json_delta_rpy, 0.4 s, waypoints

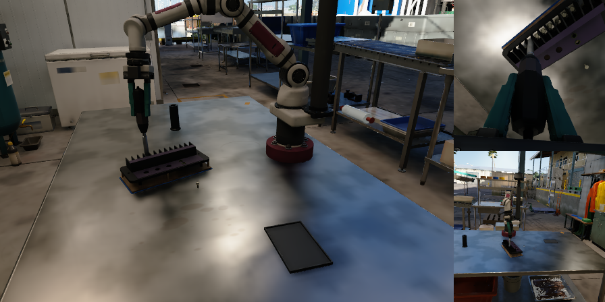R 508 -2 211, 8 18 -98, -90 43 0, 33. Camera 518 965 480, -25 -88 -40, -96 29 -2

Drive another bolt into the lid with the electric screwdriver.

{"arm": {"position": {"x": -0.1, "y": 0.2, "z": -1.7}, "grip": 0.00}}
